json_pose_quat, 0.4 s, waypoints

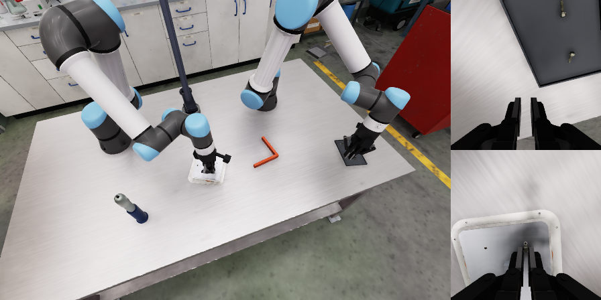R 416 -3 55, 6 7 -100, 82 -58 1, 5. L 566 583 74, 12 -24 -96, 62 77 -12, 12. Camera 871 -69 829, -56 16 -81, 33 94 -4
{"right": {"position": [0.416, -0.003, 0.055], "rotation": [0.018, -0.887, -0.460, -0.043], "gripper": 0.005}, "left": {"position": [0.566, 0.583, 0.074], "rotation": [0.097, 0.322, 0.937, -0.096], "gripper": 0.012}}

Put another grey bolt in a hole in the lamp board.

{"right": {"gripper": 0.000}, "left": {"position": [0.571, 0.638, 0.059], "rotation": [0.119, 0.378, 0.917, -0.052]}}
